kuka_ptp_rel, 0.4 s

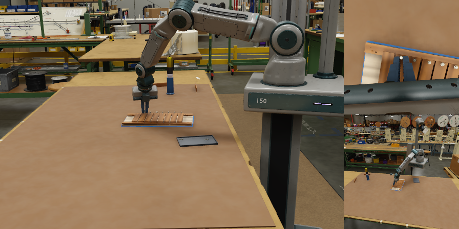R joints 86 73 -30 76 26 26 37, -148 -624 39, -31 -16 -94, -46 89 0, 6. Torso joints 611. Base. Camera 1535 27 547, -92 -28 -28, -29 96 -2

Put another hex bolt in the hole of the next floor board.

PTP_REL {A1 0.28, A2 0.10, A3 0.18, A4 -0.19, A5 -0.02, A6 0.18, A7 -0.17}
GRIP(0.1)
